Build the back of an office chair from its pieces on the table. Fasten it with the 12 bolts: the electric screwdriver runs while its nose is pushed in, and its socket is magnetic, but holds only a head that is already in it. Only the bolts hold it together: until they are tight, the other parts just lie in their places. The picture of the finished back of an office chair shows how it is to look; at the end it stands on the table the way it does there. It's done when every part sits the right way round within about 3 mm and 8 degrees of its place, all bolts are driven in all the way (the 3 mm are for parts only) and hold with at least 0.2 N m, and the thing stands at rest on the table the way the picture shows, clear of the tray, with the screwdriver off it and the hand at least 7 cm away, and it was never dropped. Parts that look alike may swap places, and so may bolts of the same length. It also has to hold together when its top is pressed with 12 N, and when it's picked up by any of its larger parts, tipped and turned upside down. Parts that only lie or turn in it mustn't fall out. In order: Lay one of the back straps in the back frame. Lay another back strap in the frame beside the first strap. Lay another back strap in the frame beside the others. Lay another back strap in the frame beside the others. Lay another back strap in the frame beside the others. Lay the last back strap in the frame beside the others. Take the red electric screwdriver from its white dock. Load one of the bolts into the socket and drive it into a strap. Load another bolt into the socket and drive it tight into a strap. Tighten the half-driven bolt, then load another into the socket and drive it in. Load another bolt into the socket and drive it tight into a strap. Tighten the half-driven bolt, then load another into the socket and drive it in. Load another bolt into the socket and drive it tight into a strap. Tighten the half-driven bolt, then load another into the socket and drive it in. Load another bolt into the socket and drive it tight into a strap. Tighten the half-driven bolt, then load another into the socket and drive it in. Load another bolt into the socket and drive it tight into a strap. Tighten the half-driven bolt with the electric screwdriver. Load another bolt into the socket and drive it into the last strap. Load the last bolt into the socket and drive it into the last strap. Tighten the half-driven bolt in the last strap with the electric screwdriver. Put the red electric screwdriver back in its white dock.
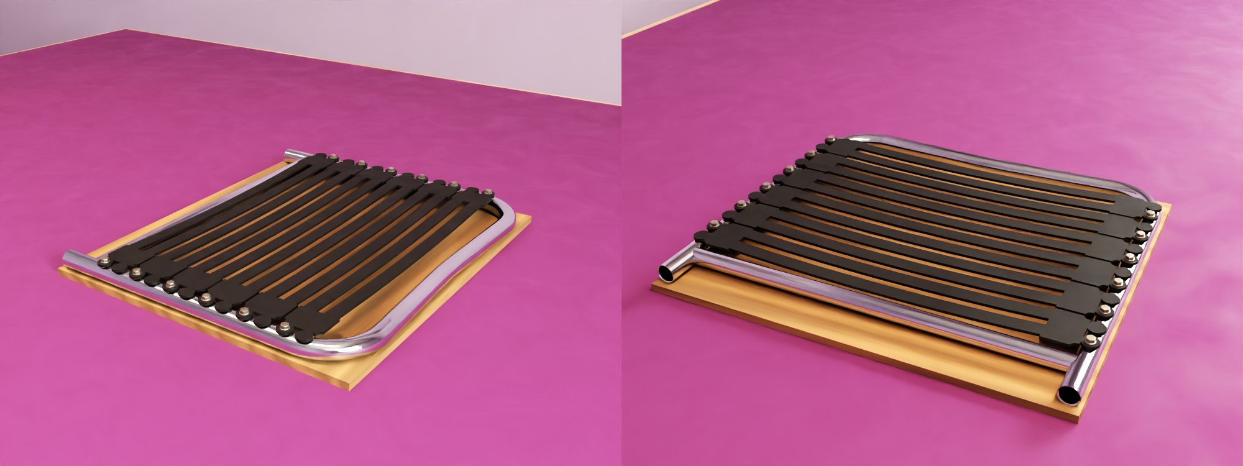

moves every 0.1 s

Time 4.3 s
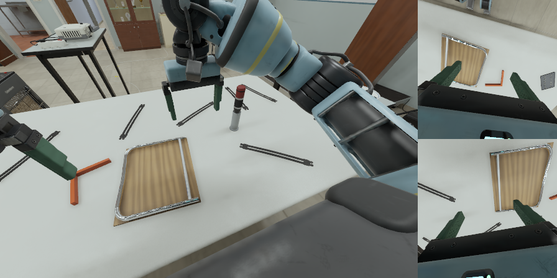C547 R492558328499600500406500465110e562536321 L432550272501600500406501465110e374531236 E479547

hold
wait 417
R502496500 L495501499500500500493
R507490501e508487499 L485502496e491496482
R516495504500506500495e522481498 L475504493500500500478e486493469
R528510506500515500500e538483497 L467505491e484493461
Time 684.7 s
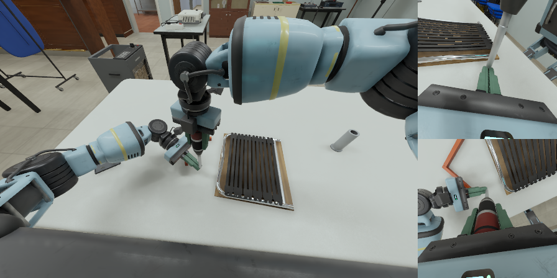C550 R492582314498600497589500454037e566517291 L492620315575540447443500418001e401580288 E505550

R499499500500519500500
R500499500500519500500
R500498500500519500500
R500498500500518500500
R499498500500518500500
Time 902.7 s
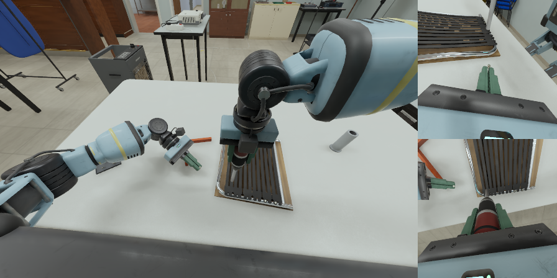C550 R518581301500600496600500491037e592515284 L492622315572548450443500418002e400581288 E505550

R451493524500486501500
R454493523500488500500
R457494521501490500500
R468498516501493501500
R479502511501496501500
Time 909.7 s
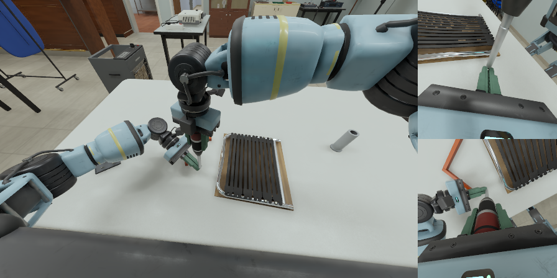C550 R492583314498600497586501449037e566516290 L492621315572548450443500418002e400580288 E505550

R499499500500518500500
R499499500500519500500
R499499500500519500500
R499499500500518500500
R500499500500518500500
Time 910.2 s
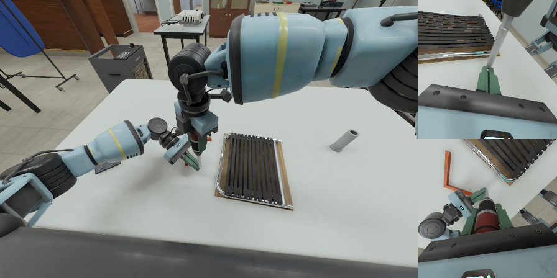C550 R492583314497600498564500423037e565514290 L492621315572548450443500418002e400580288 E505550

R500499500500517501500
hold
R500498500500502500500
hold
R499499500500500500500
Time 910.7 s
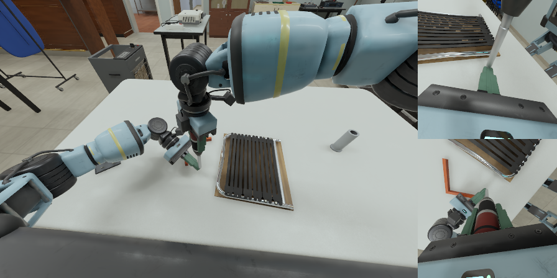C550 R492583314496600498554501416037e565513289 L492621315572548450443500418000e400580288 E505550

hold
hold
hold
hold
hold
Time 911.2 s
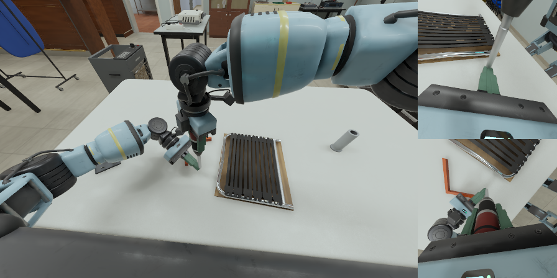C550 R492583314496600498554500416037e565513289 L492621315572548450443500418000e400580288 E505550

hold
hold
hold
hold
hold
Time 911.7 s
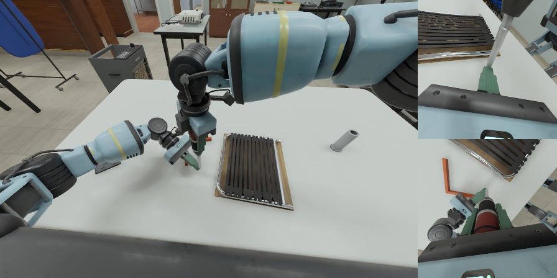C550 R492583314496600498554500416037e565513289 L492621315572548450443500418000e400580288 E505550

hold
hold
hold
hold
hold
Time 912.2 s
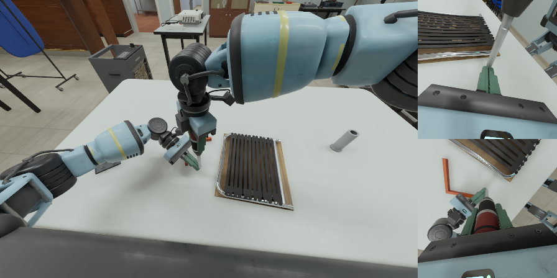C550 R492583314496600498554500416037e565513289 L492621315572548450443500418001e400580288 E505550

hold
hold
hold
hold
hold
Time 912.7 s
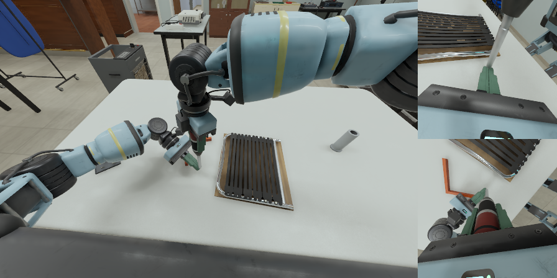C550 R492583314496600498554500416037e565513289 L492621315572548450443500418000e400580288 E505550

hold
hold
hold
hold
hold
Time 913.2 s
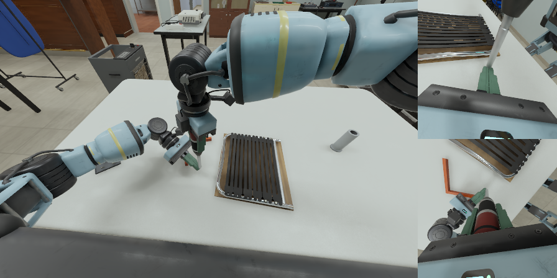C550 R492583314496600498554501416037e565513289 L492621315572548450443500418000e400580288 E505550

hold
hold
hold
hold
hold
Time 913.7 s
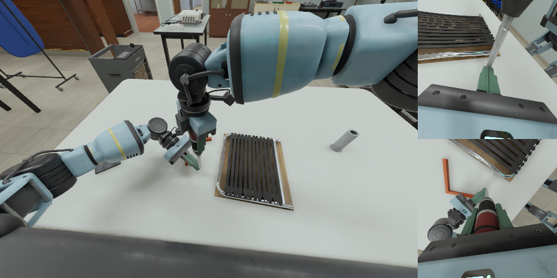C550 R492583314496600498554500416037e565513289 L492621315572548450443500418000e400580288 E505550

hold
hold
hold
hold
hold
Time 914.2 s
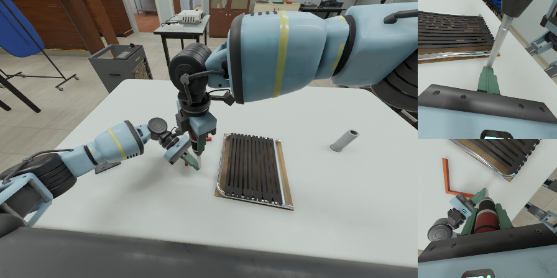C550 R492583314496600498554500416037e565513289 L492621315572548450443500418000e400580288 E505550

hold
hold
hold
hold
hold
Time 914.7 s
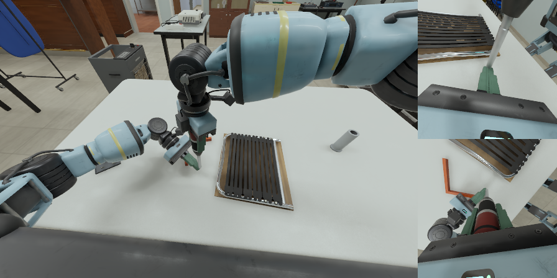C550 R492583314496600498554501416037e565513289 L492621315572548450443500418000e400580288 E505550

hold
hold
hold
hold
hold
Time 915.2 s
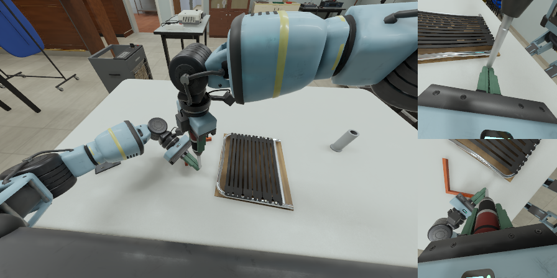C550 R492583314496600498554501416037e565513289 L492621315572548450443500418001e400580288 E505550

hold
hold
hold
hold
hold
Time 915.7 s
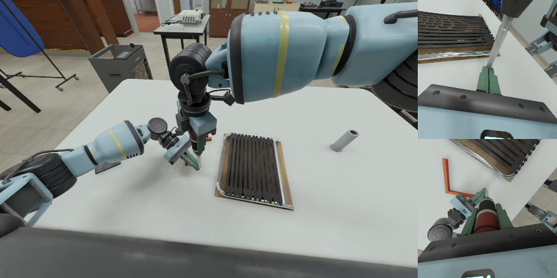C550 R492583314496600498554500416037e565513289 L492621315572548450443500418000e400580288 E505550

L500501500500500500514
L500501500500500500509
hold
R500494500
R500489499
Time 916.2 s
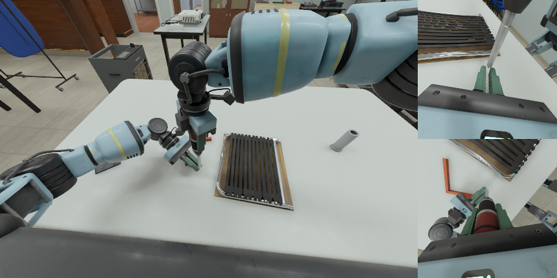C550 R492582314496600498554501416037e565513289 L492621315572548450443500418008e400581287 E505550

R507488496 L491499502
R516492491500499500500 L479499504
R527498485500495500500e528491494 L466499508
R537502480500490500500 L456499511
R543505477499486500500 L450499512
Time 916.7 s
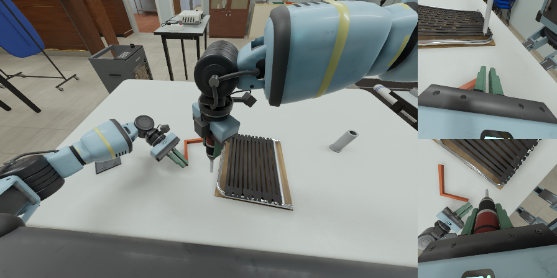C550 R505581307496600498562501422037e577510287 L476621319572548450444500417008e394579285 E505550

R544506476499484500500 L448499511
R544504477500482499500 L445500511504510505500e493485503
R543504477500481499500 L443503510510524512500
R543504477499482500500 L445503510516534515500
R545505476499483500500 L447503510520539515500
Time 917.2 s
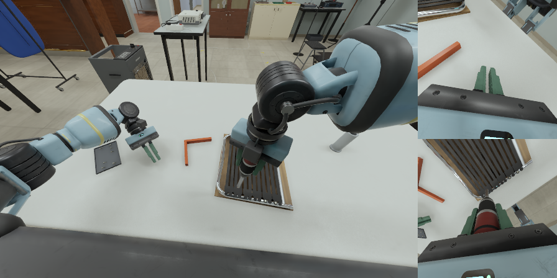C550 R528584294497600497584501446037e601512279 L446622325543567439418501443008e392571288 E505550

R540506478500486499500e537506477 L449503511524541513500
R533508482500490499500 L452503513526541510500e490477502
R520508488499495499500 L455503514527541506500
R509508495499498500500 L458501516527541502500
R502507498 L459504515527541498500
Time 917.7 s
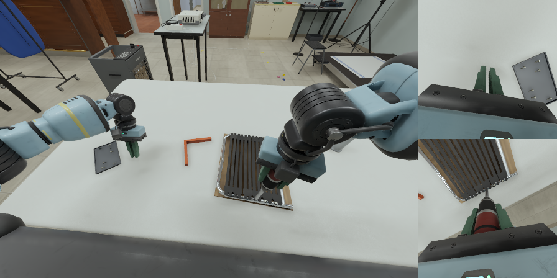C550 R541589287498600496591500458037e614516270 L421624332496594467401501516008e385561287 E505550

R500502500 L461501517526541493500
L462500516524541489500e463488463
L463500515522539487500
L463500514518535485500
L464500513514531485500
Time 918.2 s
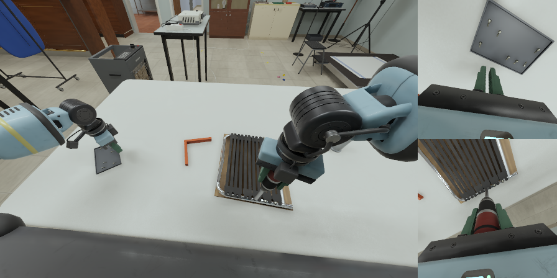C550 R541589287498600496591500458037e615516271 L401624341511599507436502577008e367556268 E505550

L468501511511525487500
L478506507507516492500
L488508503503508496500
hold
hold
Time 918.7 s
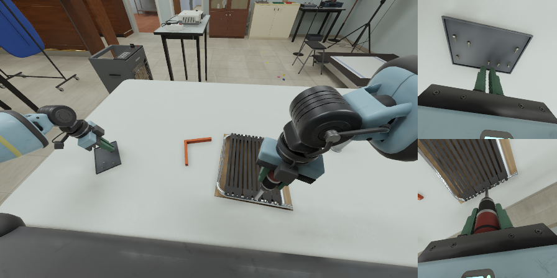C550 R541589287498600496591500458037e614516270 L393626343524596512454501589008e364557263 E505550

L500500500
hold
hold
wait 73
L500503500
R499498500 L501509501
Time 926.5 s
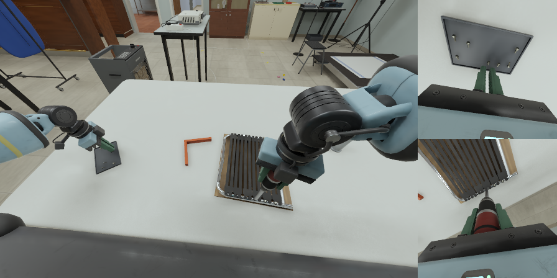C550 R541589287498600496591500458037e614516271 L393627344523597512453500588008e364557263 E505550

L501512501
R500498501 L501510500
R500499500 L500507500
R500500500
R500501500 L500502499500500500492
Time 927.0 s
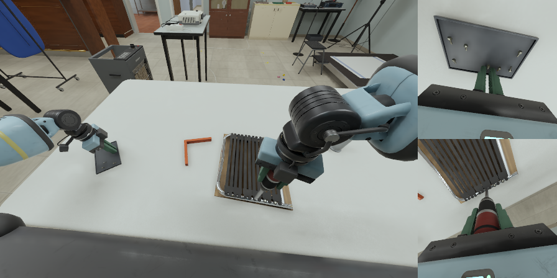C550 R540589287498600496591500458037e614516271 L393631344523597512453500589007e365558264 E505550

R500501500
R500501500 L500502499
R500502500
hold
hold
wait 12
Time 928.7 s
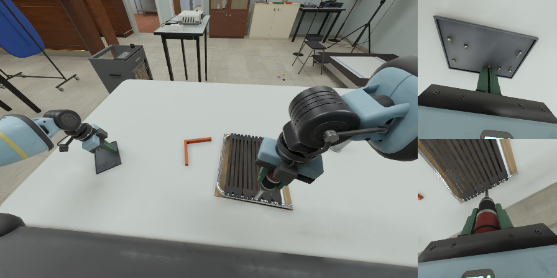C550 R540590287498600496591500458037e614517271 L393631344523596512454500589002e365558264 E505550

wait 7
R500500500
R500498500
R500497500
hold
R499499501
R500500501
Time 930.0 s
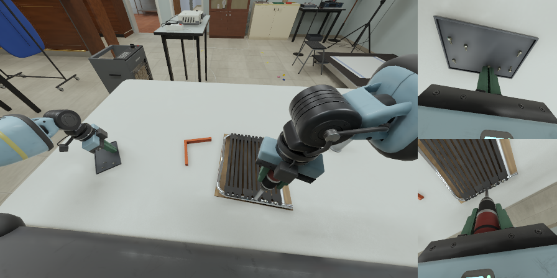C550 R540589287498600496591500458037e614516271 L393631344523596512454500589002e365558264 E505550

R500501500
R500501500
R500501500
hold
R500500500
hold
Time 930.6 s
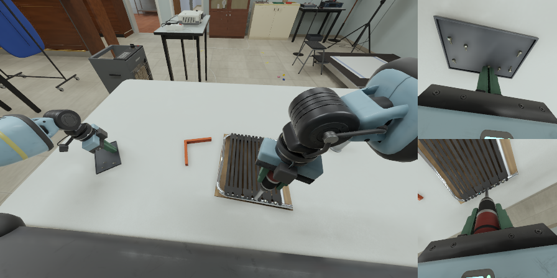C550 R541590287498600496591500458037e614517271 L393631344523596512454500589002e365558264 E505550

hold
hold
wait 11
R500500500
hold
R500501500
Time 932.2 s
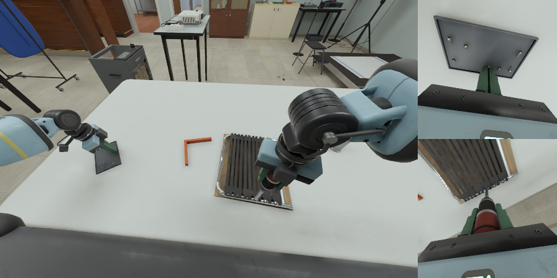C550 R541591287498600496591500458037e614517271 L393631344523596512454500589002e365558264 E505550

R500502500
R500502500
R500504500
hold
R500503501
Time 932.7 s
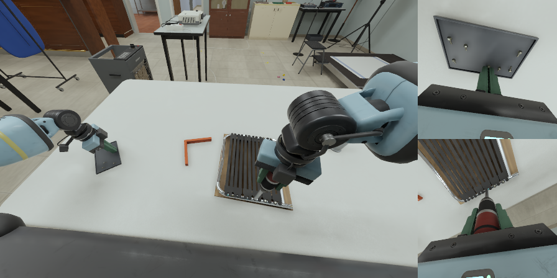C550 R541591287498600496591500458037e614518271 L393631344523596512454500589002e365558264 E505550

R500503501
hold
R500503500
hold
hold
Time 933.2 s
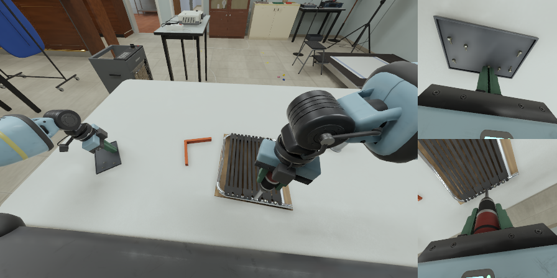C550 R541592288498600496591500458037e614518271 L393631344523596512454500589002e365558264 E505550

hold
hold
hold
hold
hold
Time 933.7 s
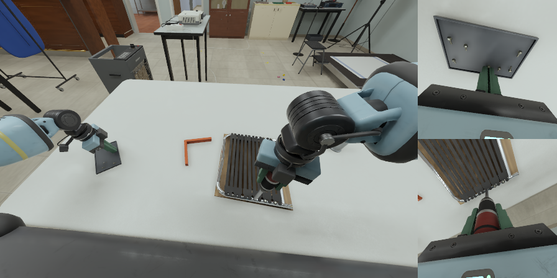C550 R541592288498600496591500458037e614518271 L393631344523596512454500589002e365558264 E505550

R500501500
R500500500
R500500500
hold
hold
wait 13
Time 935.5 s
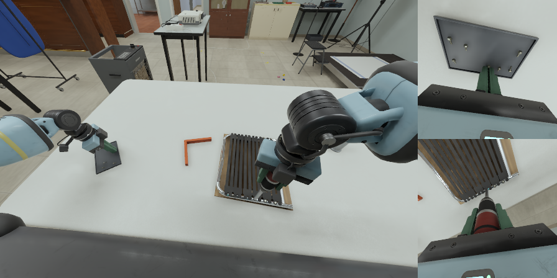C550 R541591288498600496591500458037e614518271 L393631344523596512454500589002e365558264 E505550

R498495501 L501496499499498501500
R494486503500499500500 L503486498498496502500
R484482509500496500500 L513482496496489506500
R473485514500493500500 L525487492492481510500
R466490519500490500500 L533494489488474513500e513497522
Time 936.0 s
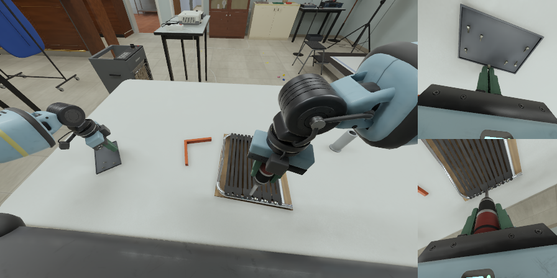C550 R534586291498600496593500463037e608515275 L399625342513599508439501580002e366557266 E505550

R462492523500487500500 L536498488484467515500
R459492523500484501500e459497521 L538500486481463515500
R458492522501483501500 L537501485478462513500
R458491522501483501500 L537500485477462509500
R458491522501483500500 L538500484475462506500
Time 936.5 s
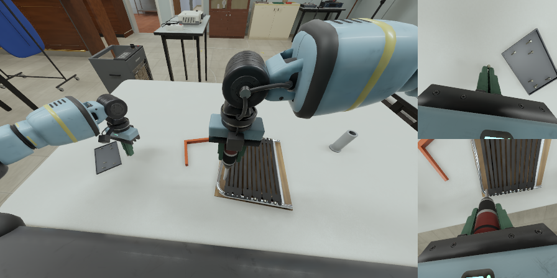C550 R513582303499600495600500490037e587515286 L418625334494596473403501525002e382560284 E505550

R459492522501484500500 L539499484475462502500
R461493521501487500500 L541499485475462499500
R467495518501491501500 L543498486476463495500e517514508
R477499513500494501500 L546497488477463491500
R487502508500497500500 L549496489478462488500
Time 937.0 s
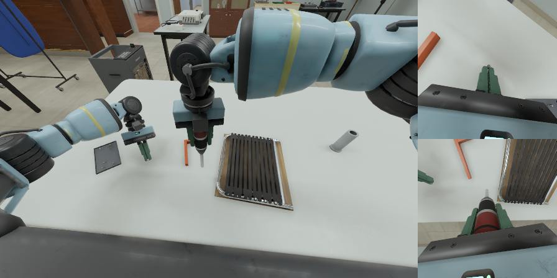C550 R494579313500600495599500512037e567517291 L441623326530574439410500456002e394567290 E505550

L552496490481463486500
R499499501 L554497490485467486500
L553498490490477489500e493517486
L551499490495487493500
L550500490498494497500
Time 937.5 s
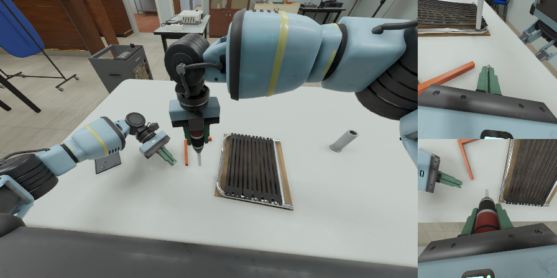C550 R493580314500600496599500513037e565518291 L469622320571549449442499419002e392578284 E505550

L548501489
L544500490501499499500
L537500491e514503506
L525497494
L514496497
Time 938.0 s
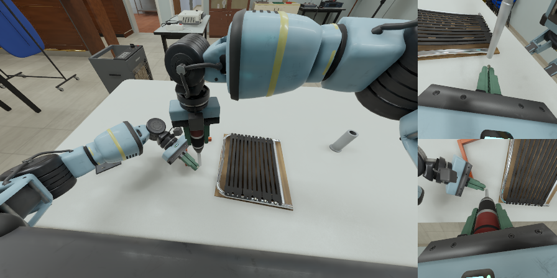C550 R493580314500600496599500513037e565518291 L490622316572548450443499418002e400581287 E505550

L506498498
hold
hold
hold
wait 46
R500500499
